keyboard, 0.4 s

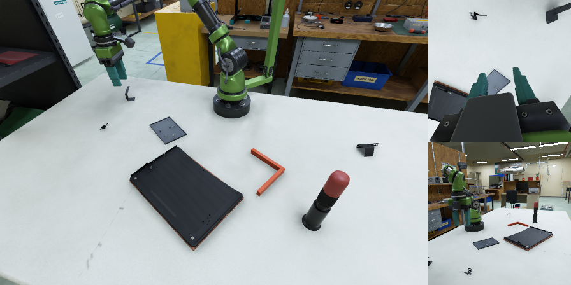R -364 351 727, 1 100 -4, 4 4 100, 49. Camera 542, -2 69 73, 100 2 0

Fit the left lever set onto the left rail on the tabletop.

> a57 f66 s30 i1 e10
